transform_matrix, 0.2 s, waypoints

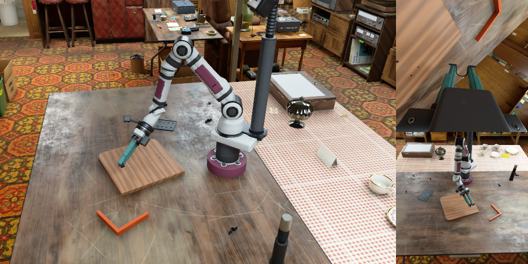R 331 -291 107, 78 -13 -62, 62 35 71, 24. Camera 1142 506 932, -74 -42 -52, -51 86 3
matrix: -0.123 0.616 0.778 0.331 0.930 0.346 -0.127 -0.291 -0.347 0.708 -0.615 0.107; gripper: 0.024

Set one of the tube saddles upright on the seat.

matrix: -0.215 0.584 0.782 0.299 0.787 0.578 -0.215 -0.335 -0.578 0.570 -0.584 0.102; gripper: 0.016
